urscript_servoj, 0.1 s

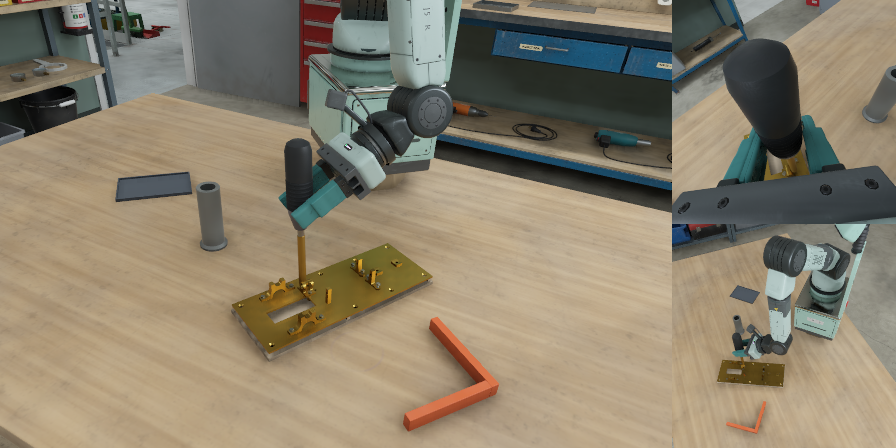R joints -71 50 10 122 -104 62 -10, 253 379 155, 83 12 -54, 12 -99 -4, 41. Camera 400 960 506, -28 -80 -53, -95 31 4
servoj([-1.2451, 0.8695, 0.1738, 2.1281, -1.8231, 1.0780, -0.1712])
rq_move(143)

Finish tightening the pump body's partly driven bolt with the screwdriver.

servoj([-1.2466, 0.8814, 0.1721, 2.1242, -1.8282, 1.0810, -0.1628])
rq_move(251)
